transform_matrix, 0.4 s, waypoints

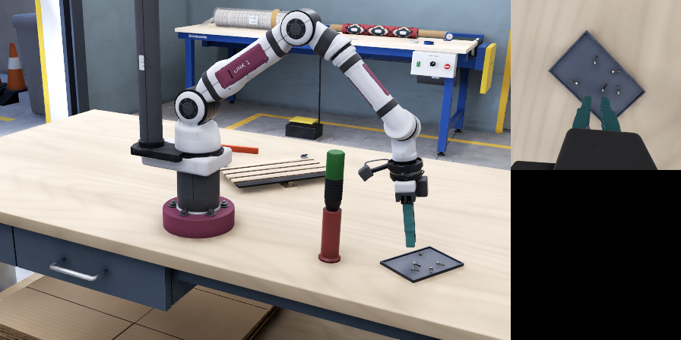R 36 -493 55, 4 -16 -99, -99 -14 -2, 13. Camera -1171 -719 600, 85 42 -32, 44 -90 2
matrix: 0.138 -0.990 0.041 0.036 -0.978 -0.143 -0.155 -0.493 0.159 -0.019 -0.987 0.055; gripper: 0.013

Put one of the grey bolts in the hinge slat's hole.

matrix: 0.159 -0.987 0.028 -0.001 -0.972 -0.162 -0.170 -0.505 0.173 0.000 -0.985 0.024
